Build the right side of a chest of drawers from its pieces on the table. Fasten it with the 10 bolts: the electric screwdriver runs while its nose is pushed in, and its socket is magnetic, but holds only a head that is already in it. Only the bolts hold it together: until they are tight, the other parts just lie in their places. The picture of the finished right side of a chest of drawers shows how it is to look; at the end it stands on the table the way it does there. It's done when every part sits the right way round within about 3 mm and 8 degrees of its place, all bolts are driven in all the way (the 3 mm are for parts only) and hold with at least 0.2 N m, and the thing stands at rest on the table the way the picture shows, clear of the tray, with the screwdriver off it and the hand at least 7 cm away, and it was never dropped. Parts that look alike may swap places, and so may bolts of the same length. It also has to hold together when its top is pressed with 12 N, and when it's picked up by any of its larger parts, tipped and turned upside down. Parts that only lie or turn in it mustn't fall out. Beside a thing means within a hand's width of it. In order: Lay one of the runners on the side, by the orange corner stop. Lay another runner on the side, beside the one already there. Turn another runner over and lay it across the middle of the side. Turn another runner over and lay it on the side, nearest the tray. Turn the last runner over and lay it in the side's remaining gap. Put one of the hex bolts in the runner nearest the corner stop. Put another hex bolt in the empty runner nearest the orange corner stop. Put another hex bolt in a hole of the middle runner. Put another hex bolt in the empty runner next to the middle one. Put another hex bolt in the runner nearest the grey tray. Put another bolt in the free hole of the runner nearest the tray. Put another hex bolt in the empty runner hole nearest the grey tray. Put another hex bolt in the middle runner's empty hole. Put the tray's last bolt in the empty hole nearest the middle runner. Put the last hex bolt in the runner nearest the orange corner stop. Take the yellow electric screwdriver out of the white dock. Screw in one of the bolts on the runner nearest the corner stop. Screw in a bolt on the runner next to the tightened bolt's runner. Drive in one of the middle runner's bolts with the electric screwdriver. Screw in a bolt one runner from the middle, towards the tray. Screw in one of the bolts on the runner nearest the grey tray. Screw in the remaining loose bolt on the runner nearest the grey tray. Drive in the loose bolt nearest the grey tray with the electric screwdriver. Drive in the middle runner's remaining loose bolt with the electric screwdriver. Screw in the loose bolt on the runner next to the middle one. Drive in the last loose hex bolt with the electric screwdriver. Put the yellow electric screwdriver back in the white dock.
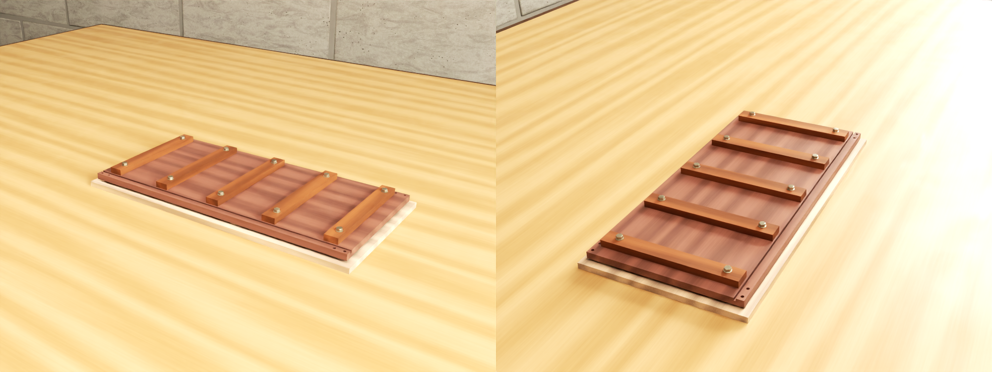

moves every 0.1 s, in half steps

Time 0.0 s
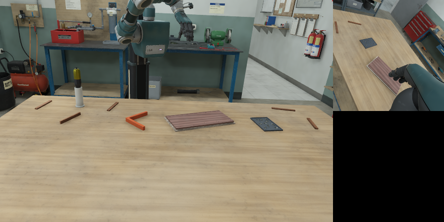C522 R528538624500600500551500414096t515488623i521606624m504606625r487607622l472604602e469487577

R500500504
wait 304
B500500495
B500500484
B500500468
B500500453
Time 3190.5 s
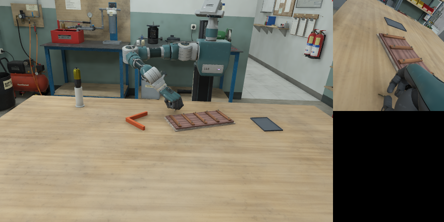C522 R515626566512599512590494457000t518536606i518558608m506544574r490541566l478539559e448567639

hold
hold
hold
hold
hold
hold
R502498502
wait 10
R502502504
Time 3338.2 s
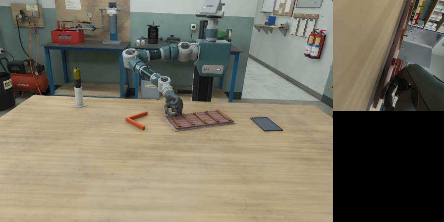C522 R509622537468545417593500464000t517539606i519552608m507544572r490541564l479540558e448574642

hold
hold
hold
hold
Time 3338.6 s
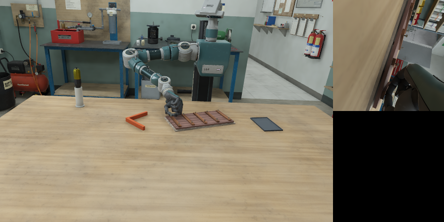C522 R509622537468545417593500464000t517539606i519552608m507544572r490541564l478540558e448574642

hold
hold
hold
hold
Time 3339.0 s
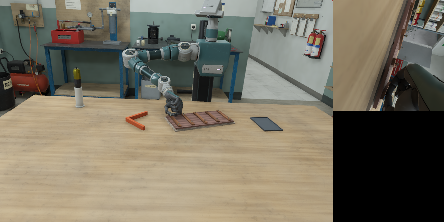C522 R509622537468545417593500464000t517539606i519552608m507544572r490541564l479540558e448574642

hold
hold
hold
hold
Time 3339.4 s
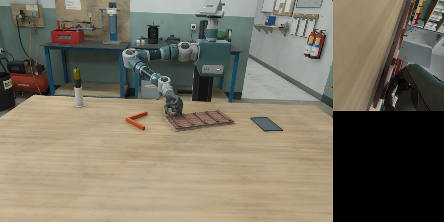C522 R509622537468545417593500464000t517539606i519552608m507544572r490541564l479540558e448574642

hold
hold
hold
hold
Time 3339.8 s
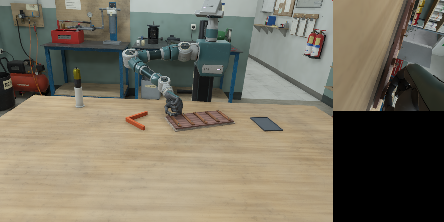C522 R509622537468545417593500464000t517539606i519552608m507544572r490541564l479540558e448574642

hold
hold
hold
hold
